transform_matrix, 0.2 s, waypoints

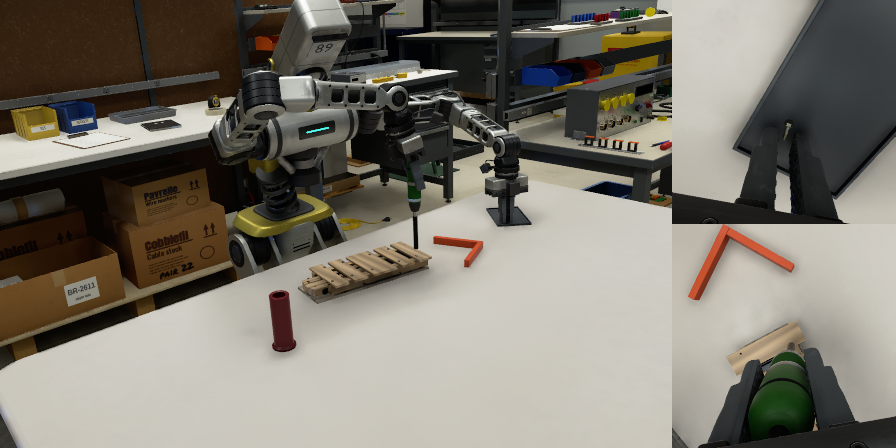R 418 47 983, 11 24 -97, 91 -42 1, 31. L 376 450 777, 3 -2 -100, 38 93 0, 11. Base. Camera 1396 -961 1398, -74 58 -34, 63 77 -7
right matrix: 0.403 0.908 0.114 0.418 0.877 -0.419 0.236 0.047 0.262 0.005 -0.965 0.983; gripper: 0.031
left matrix: -0.926 0.377 0.034 0.376 0.376 0.926 -0.017 0.450 -0.038 -0.003 -0.999 0.777; gripper: 0.011
base: 0.000 0.000 0.000

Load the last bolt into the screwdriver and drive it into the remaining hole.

right gripper: 0.021
left matrix: -0.927 0.376 0.000 0.376 0.376 0.927 -0.003 0.450 -0.001 -0.002 -1.000 0.774
